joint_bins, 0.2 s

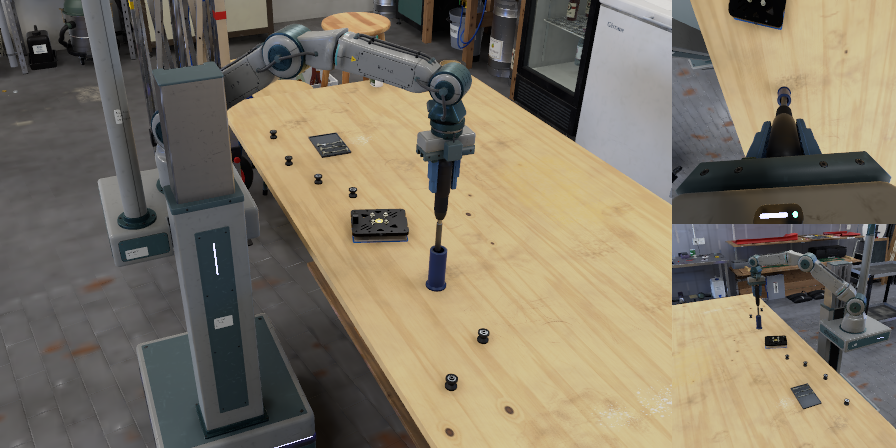R joints 135 49 -2 50 2 81 -133, -415 -463 265, 0 0 -100, -6 -100 0, 35. Torso joints 496. Base. Camera -1564 210 1006, 79 -30 -54, -36 -93 -1

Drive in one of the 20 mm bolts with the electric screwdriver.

122 112 125 150 130 122 145 57 128 128 128 128
